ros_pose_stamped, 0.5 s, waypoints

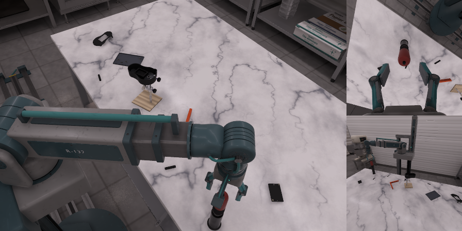R 447 -361 255, 1 0 -100, -54 84 0, 70. Base. Camera 141 -568 972, 36 54 -76, 83 -56 0
pose: {position: {x: 0.4474, y: -0.3608, z: 0.2554}, orientation: {x: -0.281, y: 0.960, z: 0.000, w: 0.004}}
gripper: {position: 0.0701}
base: {forward: 0.0000, left: 0.0000, turn_left: 0.000}

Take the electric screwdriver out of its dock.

pose: {position: {x: 0.4474, y: -0.3608, z: 0.2068}, orientation: {x: -0.282, y: 0.960, z: 0.000, w: 0.004}}
gripper: {position: 0.0561}
base: {forward: 0.0000, left: 0.0002, turn_left: 0.000}
